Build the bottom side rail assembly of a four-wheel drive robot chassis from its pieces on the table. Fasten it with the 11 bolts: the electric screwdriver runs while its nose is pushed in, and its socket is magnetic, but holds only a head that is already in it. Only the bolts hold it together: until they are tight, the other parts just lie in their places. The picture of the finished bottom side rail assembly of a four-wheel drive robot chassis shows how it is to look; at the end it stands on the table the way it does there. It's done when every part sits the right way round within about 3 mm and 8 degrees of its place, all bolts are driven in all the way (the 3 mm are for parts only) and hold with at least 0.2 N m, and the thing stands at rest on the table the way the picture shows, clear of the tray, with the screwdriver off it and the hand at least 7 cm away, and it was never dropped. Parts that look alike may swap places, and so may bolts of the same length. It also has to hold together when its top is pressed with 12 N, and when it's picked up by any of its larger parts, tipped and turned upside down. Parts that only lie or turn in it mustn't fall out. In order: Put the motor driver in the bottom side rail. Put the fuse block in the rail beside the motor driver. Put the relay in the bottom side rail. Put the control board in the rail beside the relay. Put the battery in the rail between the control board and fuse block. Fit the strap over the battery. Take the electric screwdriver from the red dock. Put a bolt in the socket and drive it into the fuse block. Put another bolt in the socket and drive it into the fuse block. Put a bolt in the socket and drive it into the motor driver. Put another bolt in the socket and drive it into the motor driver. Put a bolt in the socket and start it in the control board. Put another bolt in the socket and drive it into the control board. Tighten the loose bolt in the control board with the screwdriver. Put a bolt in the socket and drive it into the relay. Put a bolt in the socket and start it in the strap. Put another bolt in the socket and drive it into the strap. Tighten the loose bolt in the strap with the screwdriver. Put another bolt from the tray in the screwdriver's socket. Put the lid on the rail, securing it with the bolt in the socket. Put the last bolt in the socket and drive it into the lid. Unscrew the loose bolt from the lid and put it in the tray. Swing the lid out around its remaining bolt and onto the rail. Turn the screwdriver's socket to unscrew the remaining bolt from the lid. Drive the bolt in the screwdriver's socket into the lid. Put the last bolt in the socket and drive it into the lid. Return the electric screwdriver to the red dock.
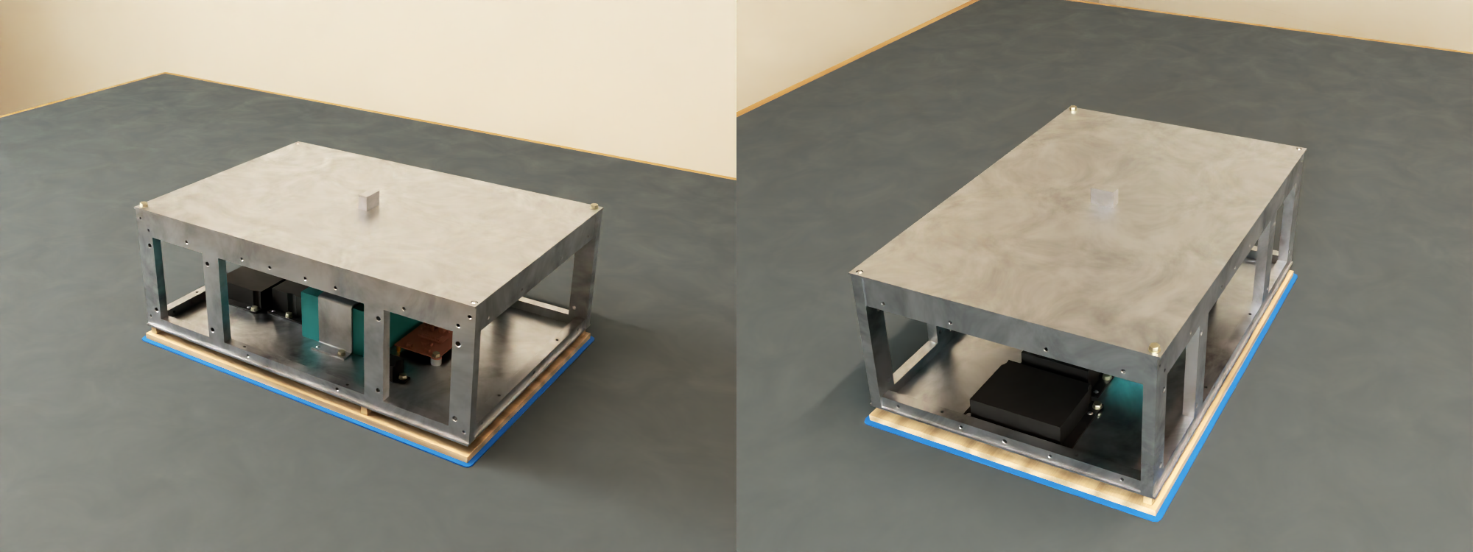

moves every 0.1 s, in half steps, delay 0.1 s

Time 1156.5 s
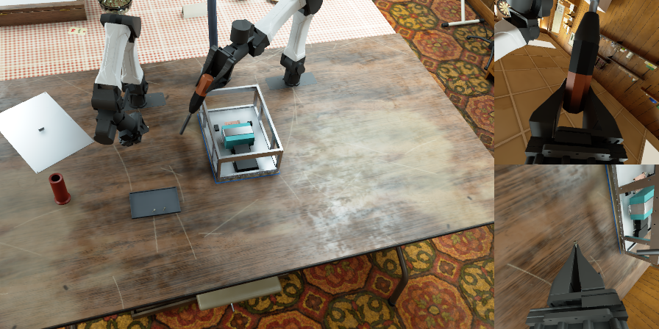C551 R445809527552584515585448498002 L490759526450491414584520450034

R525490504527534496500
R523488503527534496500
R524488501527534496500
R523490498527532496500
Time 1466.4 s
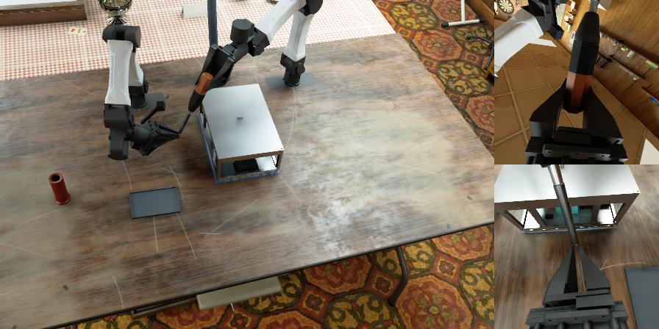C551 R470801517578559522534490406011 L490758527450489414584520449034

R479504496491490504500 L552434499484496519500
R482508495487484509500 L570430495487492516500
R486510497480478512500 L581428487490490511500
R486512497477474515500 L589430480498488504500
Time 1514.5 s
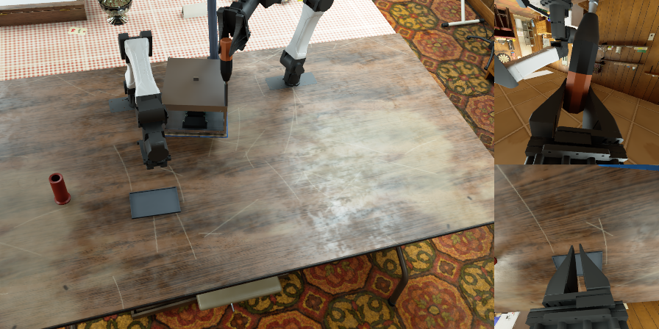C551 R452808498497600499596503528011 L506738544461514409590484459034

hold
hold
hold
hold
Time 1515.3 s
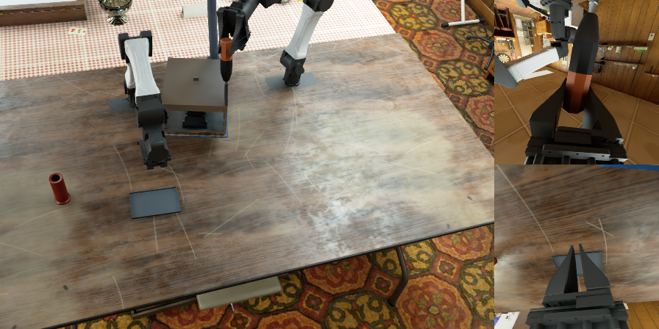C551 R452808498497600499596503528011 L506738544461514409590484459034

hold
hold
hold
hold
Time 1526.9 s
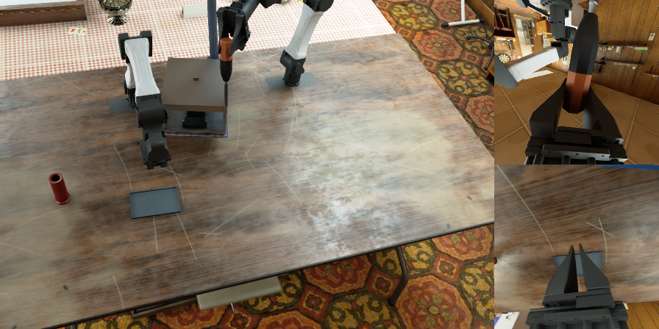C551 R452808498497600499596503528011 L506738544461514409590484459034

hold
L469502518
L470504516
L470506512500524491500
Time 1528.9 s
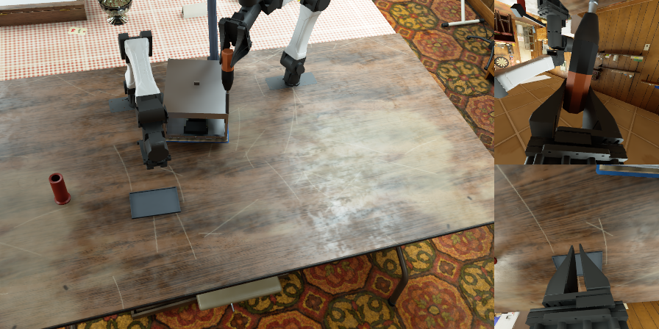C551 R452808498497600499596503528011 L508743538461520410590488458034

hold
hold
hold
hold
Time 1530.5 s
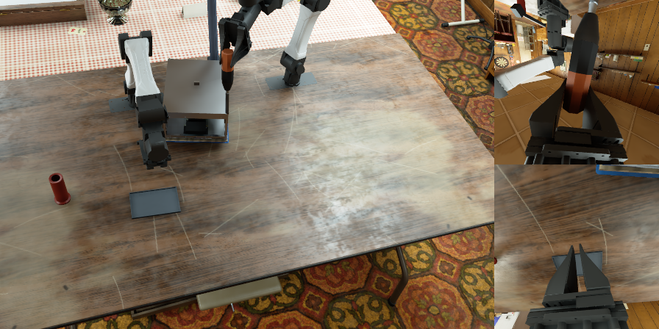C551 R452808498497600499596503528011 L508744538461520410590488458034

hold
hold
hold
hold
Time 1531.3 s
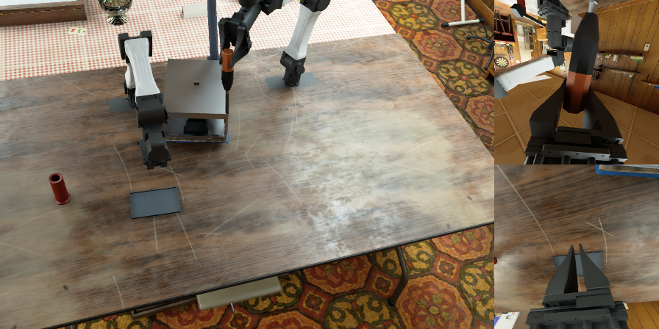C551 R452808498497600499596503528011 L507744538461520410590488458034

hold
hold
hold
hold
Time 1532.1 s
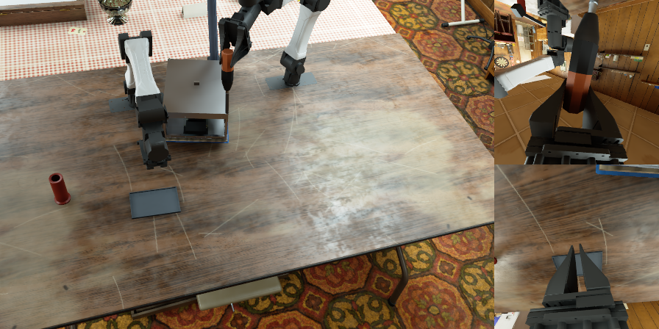C551 R452808498497600499596503528011 L507744538461520410590488458034

hold
hold
hold
hold
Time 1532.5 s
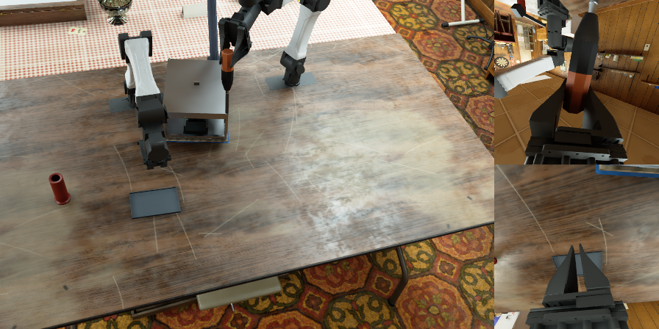C551 R452808498497600499596503528011 L507744538461520410590488458034

hold
hold
hold
hold
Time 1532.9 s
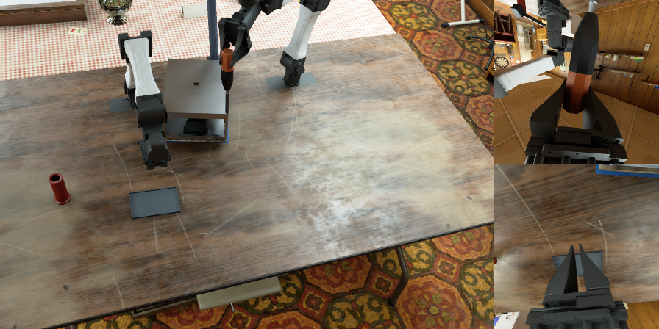C551 R452808498497600499596503528011 L507744538461520410590488458034

hold
hold
hold
hold
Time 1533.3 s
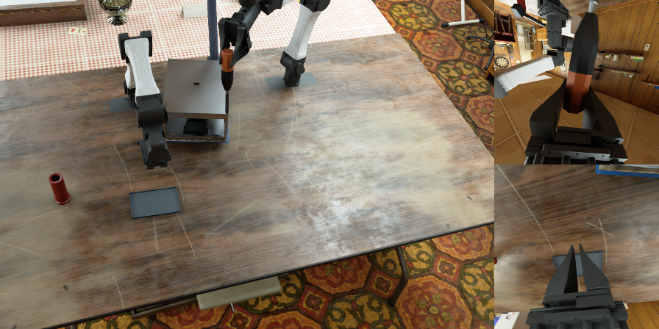C551 R452808498497600499596503528011 L507744538461520410590488458034

hold
hold
hold
hold
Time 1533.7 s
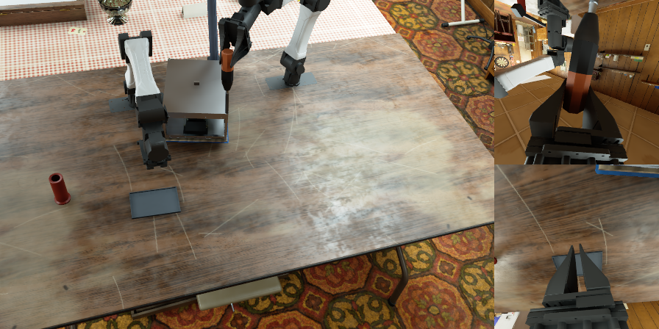C551 R452808498497600499596503528011 L507744538461520410590488458034

hold
hold
hold
hold
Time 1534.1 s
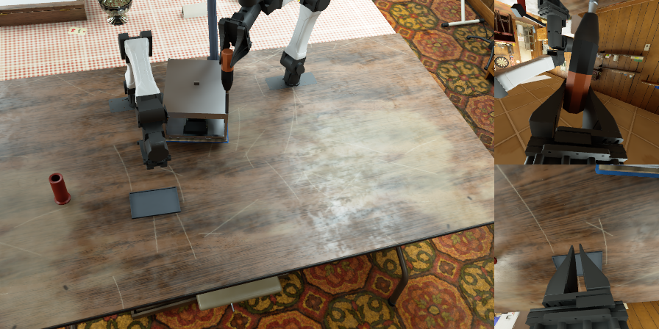C551 R452808498497600499596503528011 L507744538461520410590488458034

hold
hold
hold
hold
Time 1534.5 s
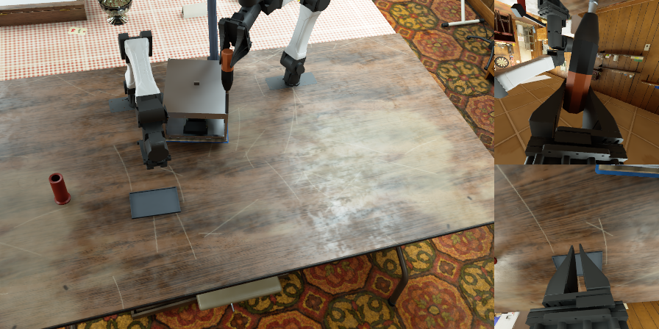C551 R452808498497600499596503528011 L507744538461520410590488458034

hold
hold
hold
hold
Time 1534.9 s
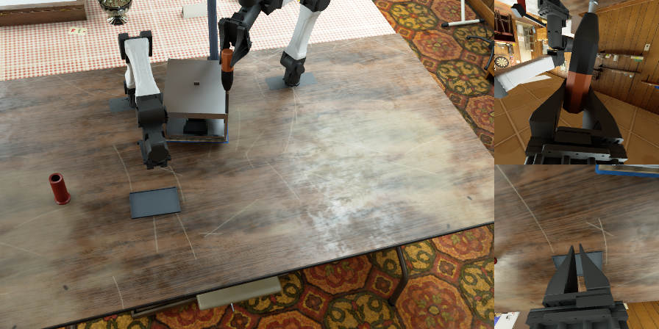C551 R452808498497600499596503528011 L507744538461520410590488458034

hold
hold
L465498516
L467500512498526495500
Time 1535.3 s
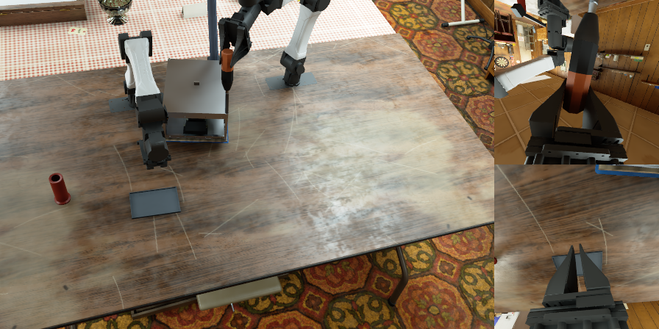C551 R452808498497600499596503528011 L507744538461520410590488458034

L468502511
L468502511500524496500
L467502508500524496500
L465504507500526496500
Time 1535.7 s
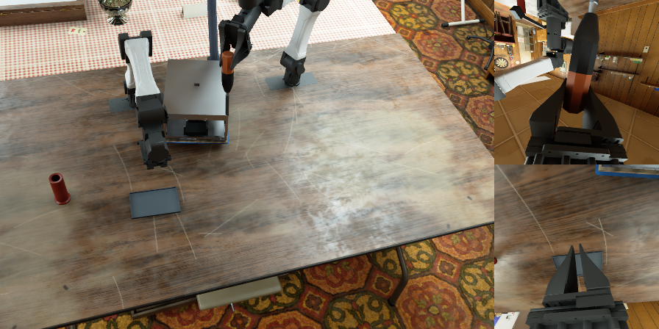C551 R452808498497600499596503528011 L508745537461522410590489458034

L468504506500526496500
L468502506500526496500
L468504506499526497500
L468504506499526497500
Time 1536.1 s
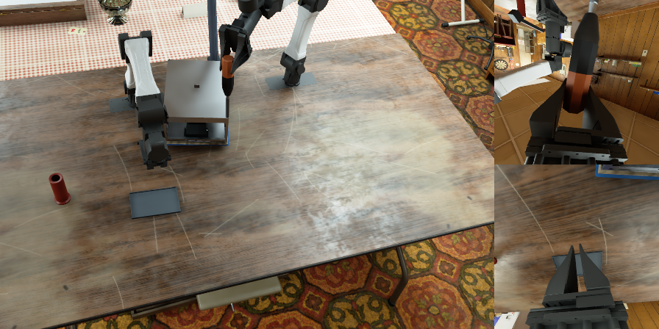C551 R452808498497600499596503528011 L508747535461525411590490458034

L466502505499526497500
L465500507499526497500
L465500507499526497500
L465498507498526499500
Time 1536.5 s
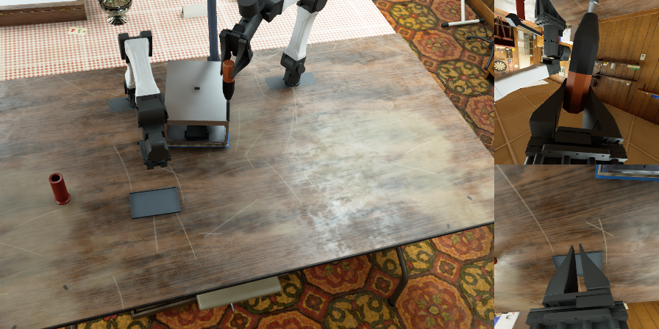C551 R452808498497600499596503528011 L509749532462528412590492458034

L462498508498526499500
L462496510
L463494511496526498500
L463494511498526499500
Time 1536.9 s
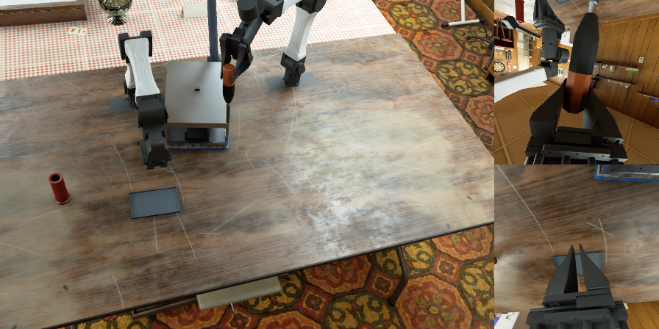C551 R452808498497600499596503528011 L509751531462530412591493458034

L463494511
L465494512
L464492513496528500500
L464492513
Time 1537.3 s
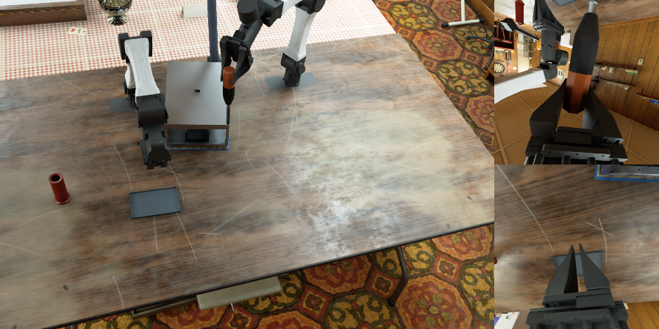C551 R452808498497600499596503528011 L509752529462531413591494458034

L464490513496526500500
L462490512
L462492512496526500500
L462492512
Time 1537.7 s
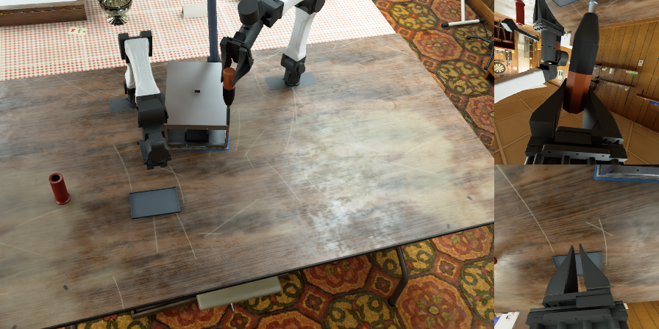C551 R452808498497600499596503528011 L509753529461532413590494458034

hold
hold
L462492512
hold
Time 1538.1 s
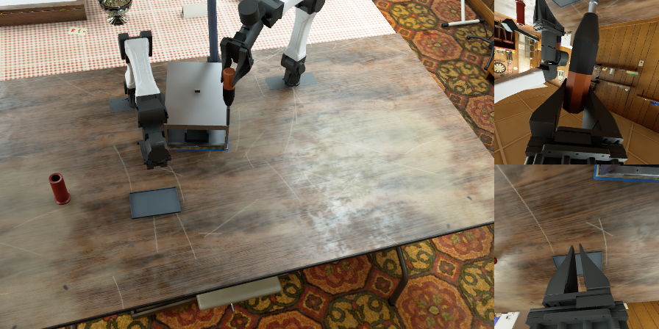C551 R452808498497600499596503528011 L509753529461532414590495457034

L464492513496524500500
hold
hold
L461492514
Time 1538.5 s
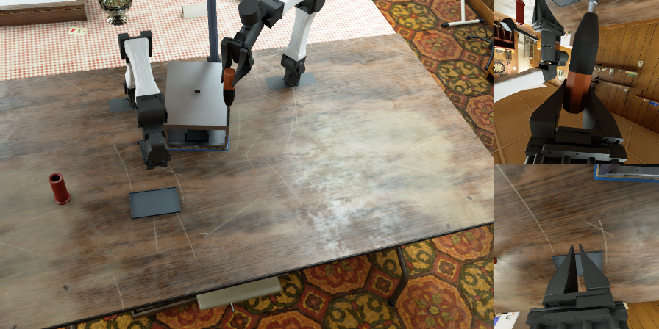C551 R452808498497600499596503528011 L510753529461532413591495458034

hold
hold
L461492516495528497500
hold
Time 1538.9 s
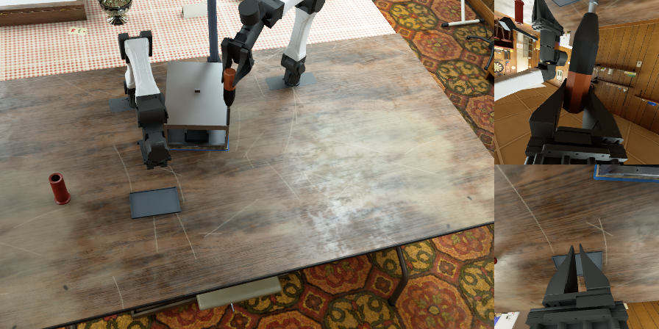C551 R452808498497600499596503528011 L510753528462532413591496459034

hold
hold
hold
hold
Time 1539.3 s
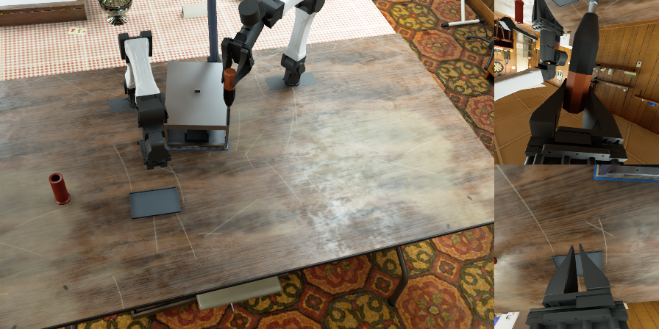C551 R452808498497600499596503528011 L510753528462532413591496459034

hold
hold
hold
hold
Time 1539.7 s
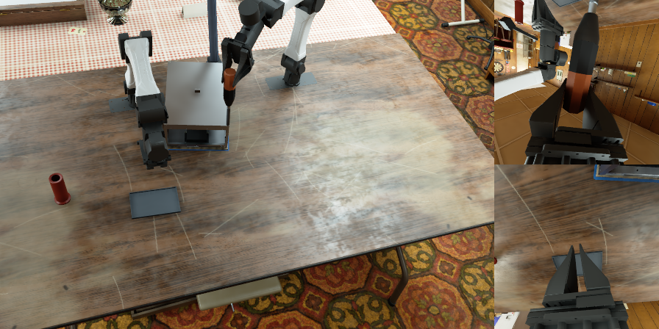C551 R452808498497600499596503528011 L510753528462532413591496459034

hold
hold
hold
hold
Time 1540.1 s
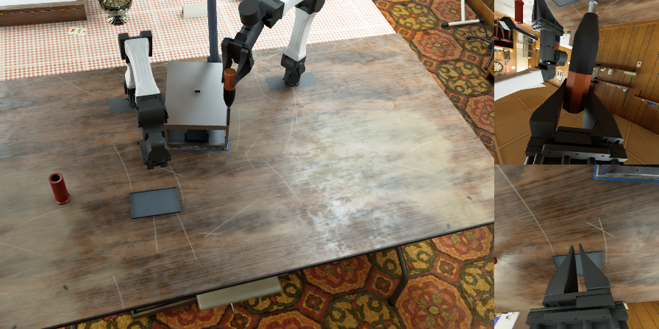C551 R452808498497600499596503528011 L510753528462532413591496459034

hold
hold
hold
hold
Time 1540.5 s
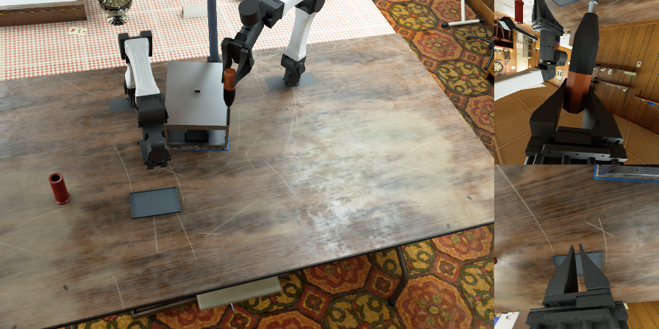C551 R452808498497600499596503528011 L510753528462532413591496459034

hold
hold
hold
hold
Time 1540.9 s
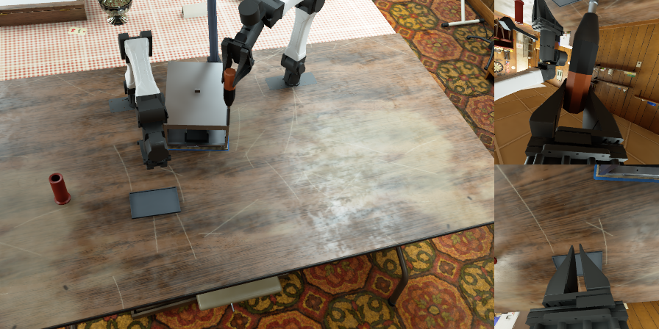C551 R452808498497600499596503528011 L510753528462532413591496459034

hold
hold
hold
hold
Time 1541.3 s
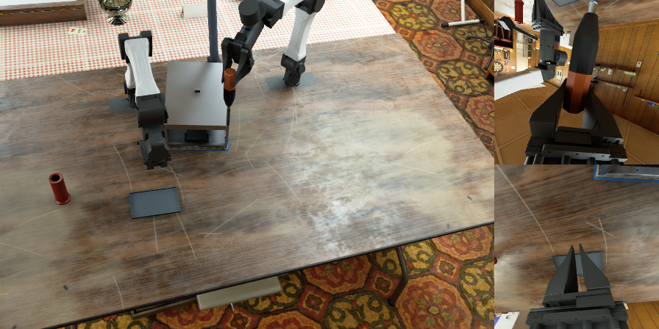C551 R452808498497600499596503528011 L510753528462532413591496459034

hold
hold
hold
hold
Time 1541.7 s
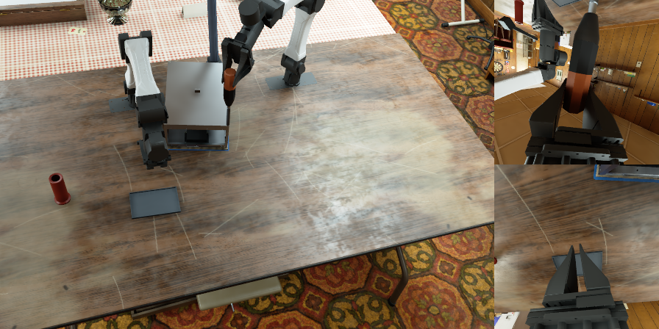C551 R452808498497600499596503528011 L510753528462532413591496459034

hold
hold
hold
hold
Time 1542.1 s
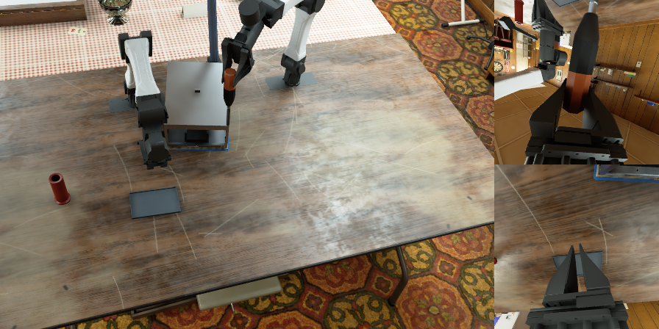C551 R452808498497600499596503528011 L510753528462532413591496459034

hold
hold
hold
hold
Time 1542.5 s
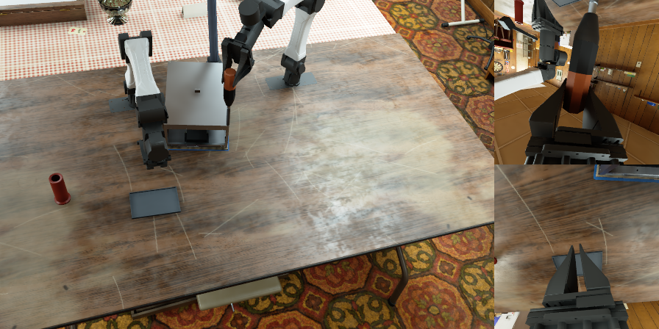C551 R452808498497600499596503528011 L510753528462532413591496459034

hold
hold
hold
hold
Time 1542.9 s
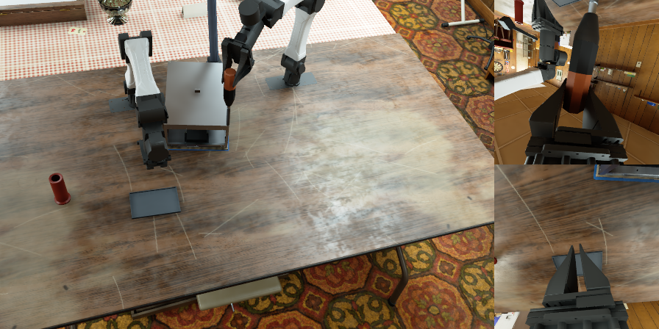C551 R452808498497600499596503528011 L510753528462532413591496459034

hold
hold
hold
hold
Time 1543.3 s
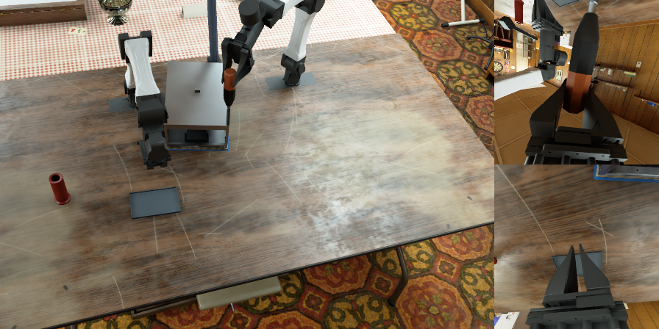C551 R452808498497600499596503528011 L510753528462532413591496459034

hold
hold
hold
hold
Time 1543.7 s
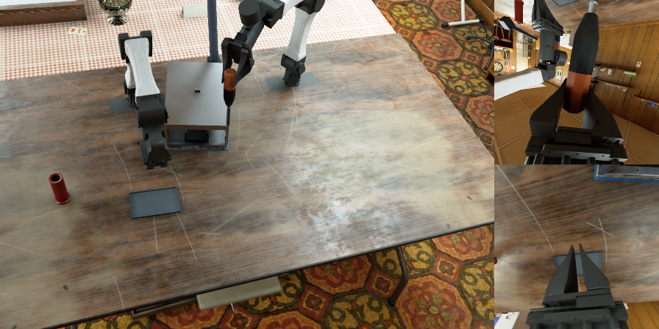C551 R452808498497600499596503528011 L510753528462532413591496459034

hold
hold
hold
hold
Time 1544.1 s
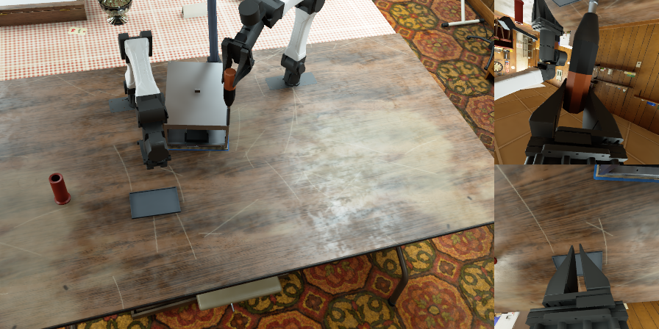C551 R452808498497600499596503528011 L510753528462532413591496459034

hold
hold
hold
L461492514495526497500
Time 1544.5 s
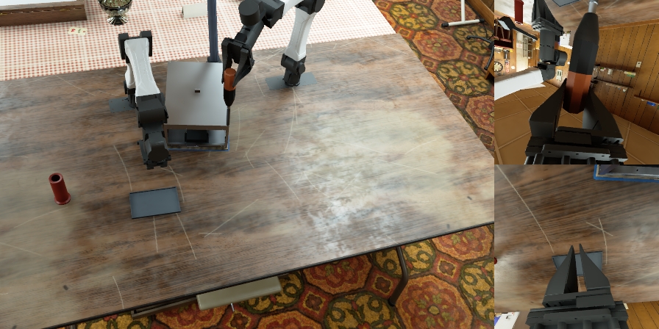C551 R452808498497600499596503528011 L510753528462532413591496459034

L464492513
L465490512495522497500
L469490509494520499500
L471488508494518499500
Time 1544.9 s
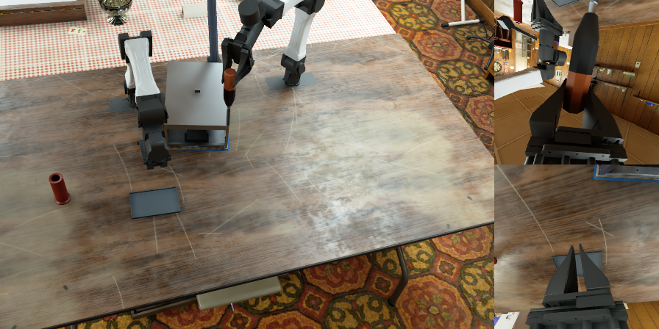C551 R452808498497600499596503528011 L510753528463532413592497460034

L475488505494516499500
L478486504494514499500
L480486504494512499500
L483486503493510501500
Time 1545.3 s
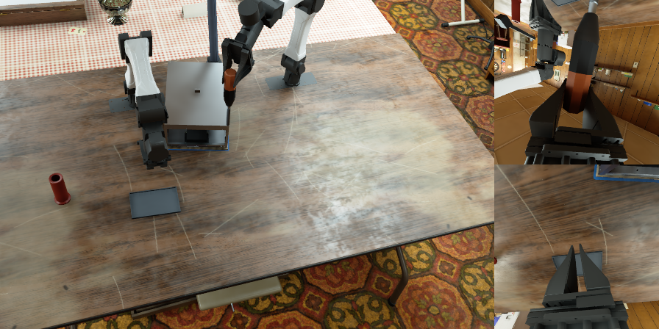C551 R452808498497600499596503528011 L510753528464532412592497461034

L486484502493508501500
L487486500493506501500
L487484498493506501500
L490482497493506501500
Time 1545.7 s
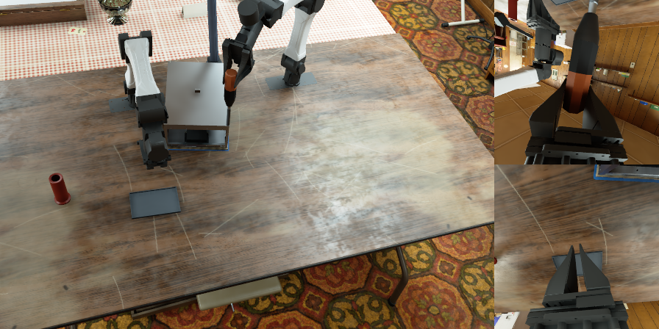C551 R452808498497600499596503528011 L511753528466532412593498464034

L490482497493504501500
L492482498
L492482498
L492482498491506500500
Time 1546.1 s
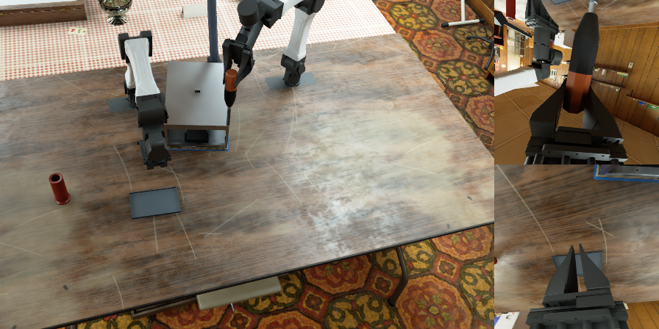C551 R452808498497600499596503528011 L511753528467533411594499465034

hold
hold
hold
hold
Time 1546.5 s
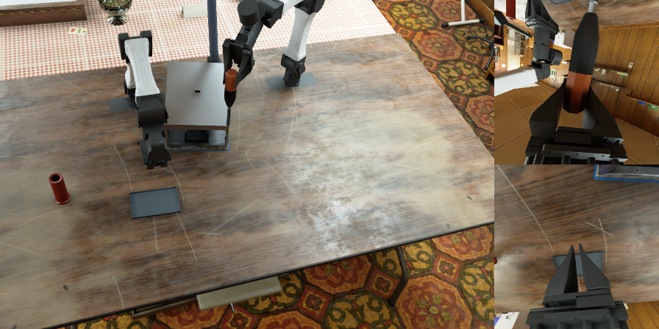C551 R452808498497600499596503528011 L511753528467532411594499465034

hold
hold
hold
hold
